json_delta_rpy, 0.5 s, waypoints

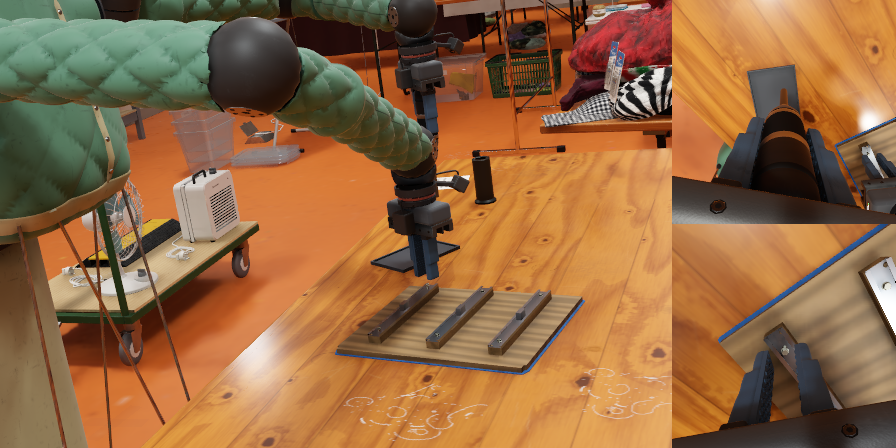R 638 226 54, 0 0 -100, 87 -50 0, 20. L 589 472 249, 0 0 -100, 64 -77 0, 35. Camera 1191 -1274 635, -41 87 -29, 91 38 -15

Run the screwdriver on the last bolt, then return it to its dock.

{"right": {"position": {"x": -0.4, "y": 0.6, "z": -0.1}, "rotation": {"roll": 0.1, "pitch": -0.3, "yaw": 0.0}}, "left": {"position": {"x": 0.2, "y": 0.0, "z": 1.6}, "rotation": {"roll": 0.2, "pitch": 0.4, "yaw": -0.1}, "grip": 0.23}}
